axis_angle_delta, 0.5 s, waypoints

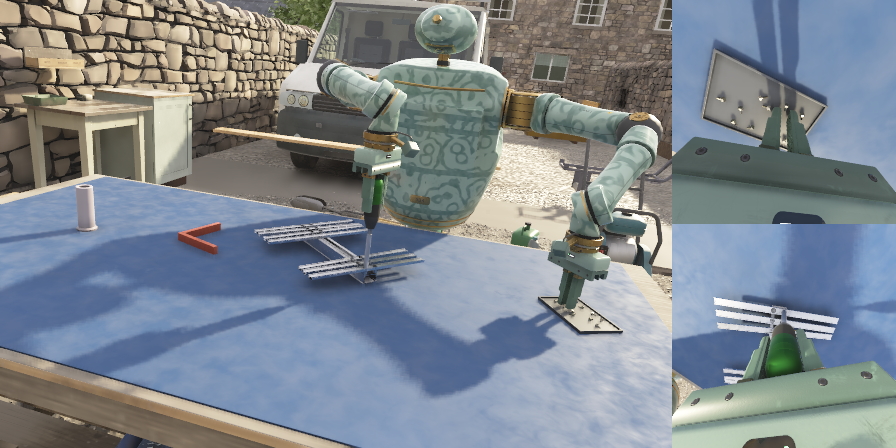R 616 -23 181, 0 0 -100, 96 -29 0, 34. L 514 400 20, 0 0 -100, -72 -70 0, 10. Base. Camera 1591 231 457, -90 -31 -31, -35 93 9

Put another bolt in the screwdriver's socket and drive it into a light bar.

right position: 0.0 0.0 -0.2; gripper: 2.4
left position: 0.0 -0.1 -0.4; gripper: 1.3
base: 0.0 0.0 0.0
